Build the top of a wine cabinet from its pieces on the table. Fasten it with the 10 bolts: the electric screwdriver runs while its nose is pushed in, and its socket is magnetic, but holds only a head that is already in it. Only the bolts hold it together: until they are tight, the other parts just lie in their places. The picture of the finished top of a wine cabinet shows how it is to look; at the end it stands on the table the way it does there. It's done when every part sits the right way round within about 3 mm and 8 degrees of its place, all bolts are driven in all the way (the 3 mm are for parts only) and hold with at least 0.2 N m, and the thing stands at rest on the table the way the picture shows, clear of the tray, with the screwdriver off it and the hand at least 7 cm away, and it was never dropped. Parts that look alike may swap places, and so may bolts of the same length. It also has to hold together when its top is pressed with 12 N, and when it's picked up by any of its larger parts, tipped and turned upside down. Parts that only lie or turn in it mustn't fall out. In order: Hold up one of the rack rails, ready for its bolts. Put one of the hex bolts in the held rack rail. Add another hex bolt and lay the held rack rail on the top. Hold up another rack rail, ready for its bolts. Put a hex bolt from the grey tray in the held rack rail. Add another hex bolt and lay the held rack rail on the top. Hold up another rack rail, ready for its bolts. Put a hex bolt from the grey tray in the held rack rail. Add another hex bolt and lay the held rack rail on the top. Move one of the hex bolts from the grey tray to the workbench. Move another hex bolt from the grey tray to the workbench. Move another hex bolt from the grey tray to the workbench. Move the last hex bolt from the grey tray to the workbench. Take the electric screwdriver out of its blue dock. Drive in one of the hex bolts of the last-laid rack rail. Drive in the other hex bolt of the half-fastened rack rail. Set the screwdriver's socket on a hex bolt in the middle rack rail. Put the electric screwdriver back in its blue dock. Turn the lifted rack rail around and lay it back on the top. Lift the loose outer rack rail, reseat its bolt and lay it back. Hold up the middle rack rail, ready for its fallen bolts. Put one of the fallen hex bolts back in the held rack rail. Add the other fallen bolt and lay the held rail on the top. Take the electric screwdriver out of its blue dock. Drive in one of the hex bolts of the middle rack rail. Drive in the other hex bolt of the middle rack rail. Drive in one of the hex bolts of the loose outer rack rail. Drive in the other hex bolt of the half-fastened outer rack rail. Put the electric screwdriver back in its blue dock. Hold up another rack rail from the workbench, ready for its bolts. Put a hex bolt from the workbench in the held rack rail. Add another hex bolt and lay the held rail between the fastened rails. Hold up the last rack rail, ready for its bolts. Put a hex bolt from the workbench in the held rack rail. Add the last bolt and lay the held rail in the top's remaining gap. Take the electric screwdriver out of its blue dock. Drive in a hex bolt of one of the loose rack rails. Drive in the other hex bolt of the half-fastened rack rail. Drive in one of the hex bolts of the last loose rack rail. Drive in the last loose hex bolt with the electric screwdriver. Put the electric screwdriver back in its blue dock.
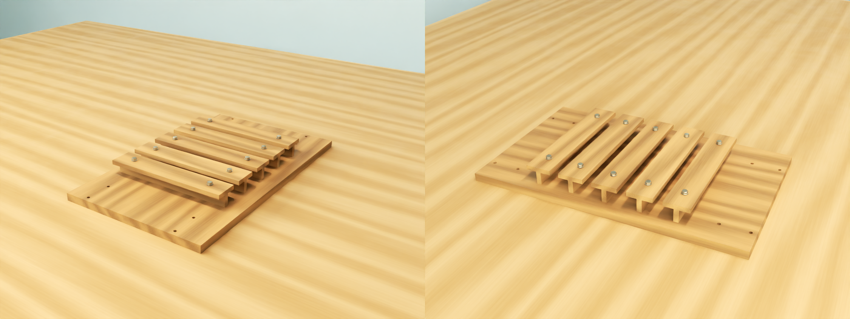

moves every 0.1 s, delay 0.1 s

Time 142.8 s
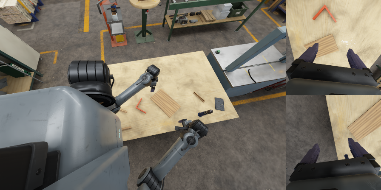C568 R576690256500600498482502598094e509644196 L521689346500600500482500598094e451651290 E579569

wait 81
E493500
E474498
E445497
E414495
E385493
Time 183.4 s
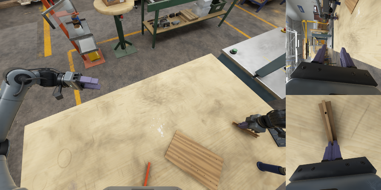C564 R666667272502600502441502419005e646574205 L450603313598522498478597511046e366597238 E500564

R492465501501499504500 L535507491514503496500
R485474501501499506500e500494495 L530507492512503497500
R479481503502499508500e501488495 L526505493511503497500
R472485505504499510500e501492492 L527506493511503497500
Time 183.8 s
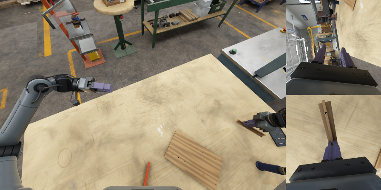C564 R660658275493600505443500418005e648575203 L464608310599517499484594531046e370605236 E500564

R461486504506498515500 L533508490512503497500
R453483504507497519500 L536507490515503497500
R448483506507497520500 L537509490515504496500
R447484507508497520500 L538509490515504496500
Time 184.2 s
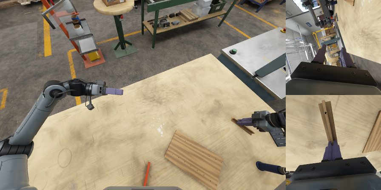C564 R639649275469594513446494416005e646576196 L479609305599513495492586551046e374611240 E500564

R447485506508497521500 L538508490515504496500
R448485505508497521500 L537508489515504496500
R448484506508497520500 L537509489515504496500
R448483506508497521500 L537509489516503497500
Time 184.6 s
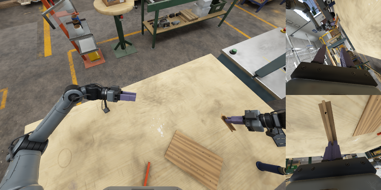C564 R616642278442579522452489413005e645581190 L496613300599508491501572570046e382617244 E500564

R448483506508497521500 L537508489515503497500
R449483506508497520500 L537507489515504496500
R449483506508498520500 L537508489515504496500
R449482506508498521500 L537508490515504497500
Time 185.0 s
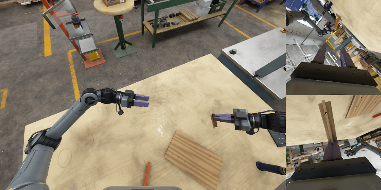C564 R593634281421555527460486410005e642588187 L513616295599505487509553584046e392623249 E500564

R450482505508497521500e494518495 L537509489515504497500
R451482505508497521500 L537509489515504496500
R452482504508497520500 L537509489515504496500
R453482504508498520500 L536509490515503497500
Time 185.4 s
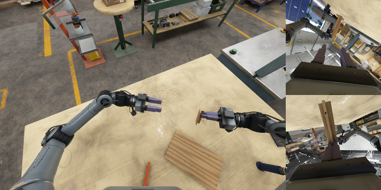C564 R572625283407526527469486406005e640597186 L530620290598503481517531593046e403626254 E500564

R455483504507498519500 L534508491514503497500
R462486504506498516500 L528507492511503497500
R473490503505499511500 L520505494508502498500
R483494502503500507500 L512503496505501499500
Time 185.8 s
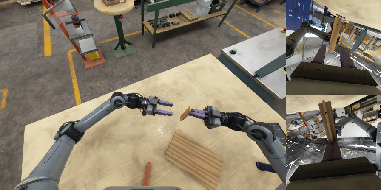C564 R556619284403502526474488404005e635607187 L542623286597502477522514596046e412628258 E500564

R492497501 L505501498
hold
hold
hold
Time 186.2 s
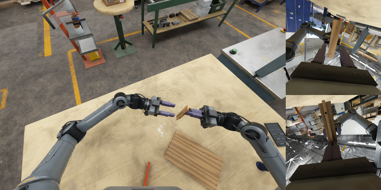C564 R554618284403499526474488404005e634609188 L544623285597502477523512597046e413628258 E500564

hold
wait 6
R500499500e502495501 L500499500e498496502
R500493500e502490501 L500493500e498491502
R500485500e501484500 L500485500e499484501
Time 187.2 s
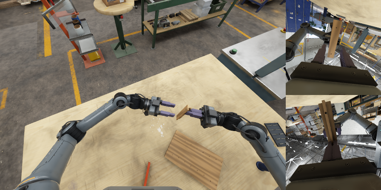C564 R554618284403499526475488404005e635607188 L543623285597502477523512597046e412626259 E500564

R500478500e500477500 L500478500e500478500
R500474500e500473501 L500474500e500473500
R500473500e500472501 L500473501e500472500
R500475500e499473501 L500475501e501472498
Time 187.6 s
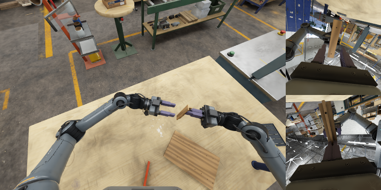C564 R551610282403499526475488404005e633599185 L541615283597502477523512597046e409619257 E500564

R500479500e498477501 L500479500e501476497
R500486499e497484501 L500486499e501482497
R500494499 L500494500
R500499500
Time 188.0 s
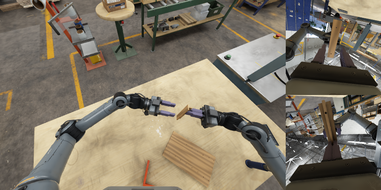C564 R552617286404499527473488404005e632607189 L542623288597502476524512596046e410626263 E500564

hold
hold
hold
hold
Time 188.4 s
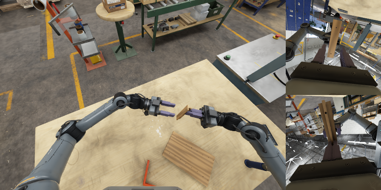C564 R553617285404499527473488404005e633607187 L543622286597502476524512596046e411626261 E500564

B495494498
B487482494
B478470490
B472461488
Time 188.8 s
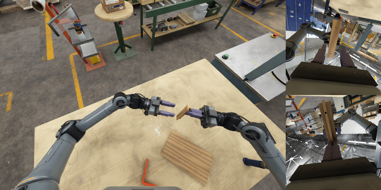C564 R554622281404498527474488404005e635612183 L544627283597502476524512596046e413631257 E500564

B470457487
B471459487
B475466489
B483477493
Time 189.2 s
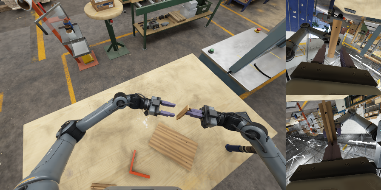C564 R558618282403499525475488404005e639608187 L548623283597502478522512597046e416627256 E500564

B493490497
hold
hold
hold
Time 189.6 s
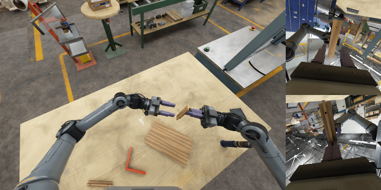C564 R553618287403499525475488404005e636608190 L543623288597502478522512597046e412627260 E500564

hold
hold
hold
hold
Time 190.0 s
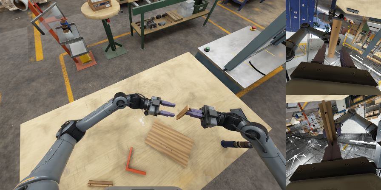C565 R550619284403499525475488404005e632609188 L540624285597502477522512597046e409628258 E500564

hold
hold
hold
hold
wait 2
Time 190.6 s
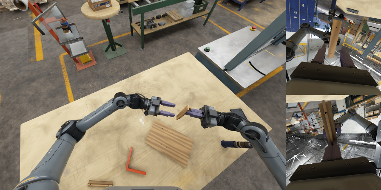C565 R551619284403499525475488404005e632609188 L540624285597502477522512597046e409628258 E500564

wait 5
L501500500
L505500499
L510500497
L515501495
L517502495
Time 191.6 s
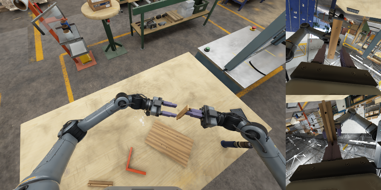C565 R551619284403499525475488404005e632609188 L545624284597502477522512597046e413629259 E500564

L515501496
L513500497
L510500498
L507500498
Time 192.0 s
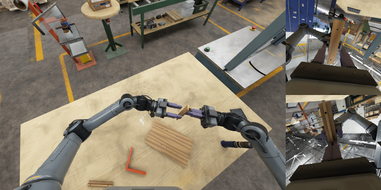C565 R551619284403499525475488404005e632609188 L550625282597502477522512597046e417630259 E500564

hold
hold
L500500500
hold
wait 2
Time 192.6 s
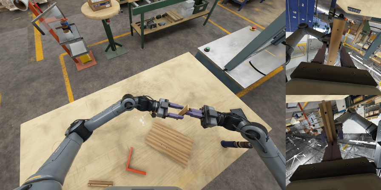C565 R551619284403499525475488404005e632609188 L551625282597502477522512597046e418630259 E500564

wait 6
L500500500500500500460
L500500500500500500460
L500500500500500500460
hold
L500500500500500500460
L500500500500500500471
hold
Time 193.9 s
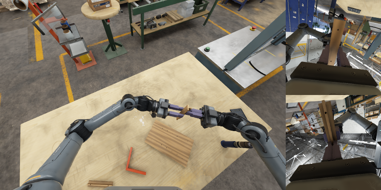C565 R551619284403499526475488404005e632609188 L551625282597502477522512597028e418630259 E500564

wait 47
R500500500500500500514
R500500500500500500509
hold
hold
hold
hold
hold
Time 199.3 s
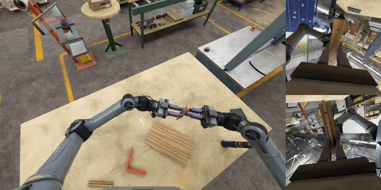C565 R551619284403499525475488404019e632609188 L551625282597502477522512597028e418630259 E500564

hold
hold
hold
R501500500
R504500499
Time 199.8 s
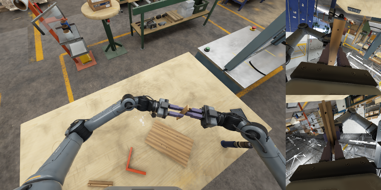C565 R551619284403499525475488404014e632609188 L551625282597502477522512597028e418630259 E500564

R508500498
R514500496
R521501496499501500500
R526503497498503500500
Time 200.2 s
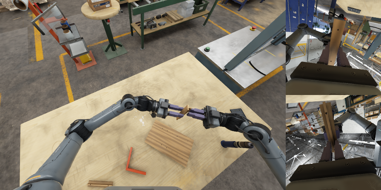C565 R555619283403499526475488404014e633607185 L551625282597502477522512597028e418630259 E500564

R530506500496506500500
R535510504492511500500
R539513508489516500500 L500502501501500500500
R543518512486521499500 L500505503504500500500
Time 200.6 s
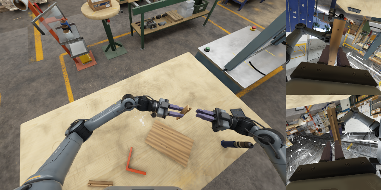C565 R570623284408502538462479410014e630608176 L551625282597502477522512597028e418630260 E500564

R546521513484524499500 L499509506508500500500
R547521514483525500500 L499514510513500500500
R548521514483525500500e487505481 L500518513517500500500
R548521513484525499500 L500520515520500500500
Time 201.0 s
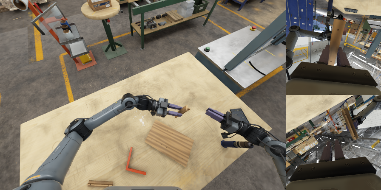C565 R591632290427516567434460437014e623612167 L551630285597505478523497597028e418628262 E500564

R549521512484525499500 L500521515521500500500
R549521511483525499500 L499521515521500501500
R549521511483525499500 L499521515521500501500
R550521511483526499500 L499521516520500500500
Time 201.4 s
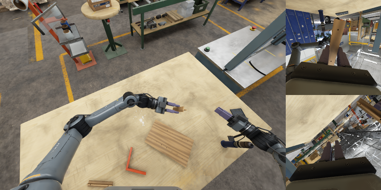C565 R614642295456536582416450477014e621613164 L551639292597513480523466591028e418624266 E500564

R551521510483526499500 L499521516520500500500
R550521509483525499500e511493512 L499521516521499500500
R549521508483525499500 L499522516521499500500
R549521508483525499500 L499522516521500500500
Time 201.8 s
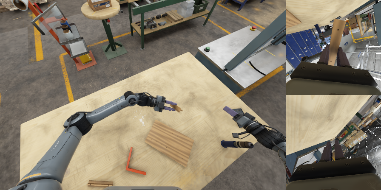C565 R637652298489557581416451523014e625611169 L550649299597518486523439576028e420622268 E500564

R548522508483525499500 L499521516521500500500
R547521507483525499500e523483534 L499521517521500500500
R547520506483525499500 L499521517520500501500
R547520506483524499500 L500521516520499501500
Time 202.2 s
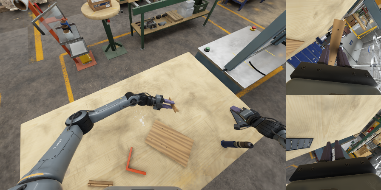C565 R658662300517576563433462564014e634605184 L550660306597522491523418552028e422621269 E500564

R543518505484523498500 L500519515519499500500
R535513502487518498500 L499515512515500500500
R528510501490514499500 L499512509512500500500
R525510500491513500500 L499510508511500500500
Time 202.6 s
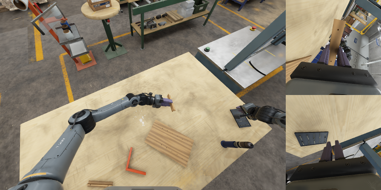C565 R676669301534586537456480588014e639597203 L550667312597523498523407529028e425621270 E500564

R526509500491514499500e492514535 L499511508511500500500
R526510501490515499500e486523539 L500511509511500500500
R525511503490514500500e483522545 L500512509512500500500
R522511503491512500500 L499511509511500500500
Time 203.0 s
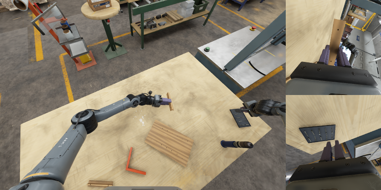C565 R688674301540590516477493597014e634605220 L550673315597523501523404513028e428622270 E500564

R517509502492510499500 L499508507509500500500
R511505501495507499500 L500506504506500501500
hold
R501501500
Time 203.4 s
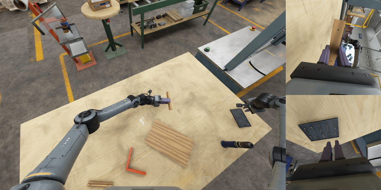C565 R694677302542591502490502599014e631605230 L549675318597524504523403501028e430621270 E500564

hold
R500500500500500500500
hold
hold
hold
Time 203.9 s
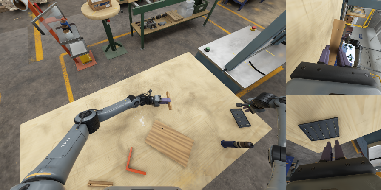C565 R694677301542591502490502599014e631605231 L550675318597524504524403502028e430621270 E500564

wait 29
R500501500
R501505499
R501510496
R501517493
R501522492
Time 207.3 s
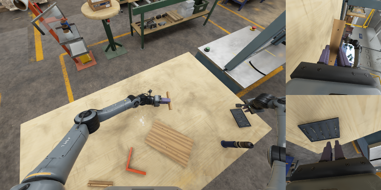C565 R695680300542591502490502599014e630606229 L550675318597524504524403501028e430621270 E500564

R501521493500501500500
R501515495
R500508498
R500502500
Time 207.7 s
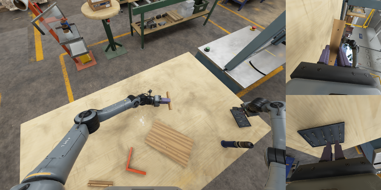C565 R695688298542591502491503600014e630608229 L550675318597524504524403501028e430621270 E500564

hold
hold
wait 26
R500503500
R500506500
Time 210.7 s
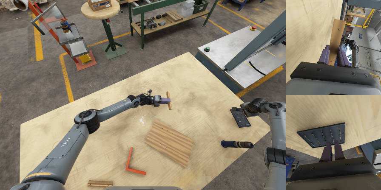C565 R695688298542591502491502600014e630608229 L550675318597524504524403502028e430621270 E500564

R500510500
R501513500
R501512500
R500510499
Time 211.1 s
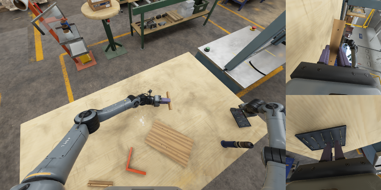C565 R695693298542591502491502600014e628610230 L550675318597524504524403502028e430621270 E500564

R500507499500499500500
R500505499
hold
hold
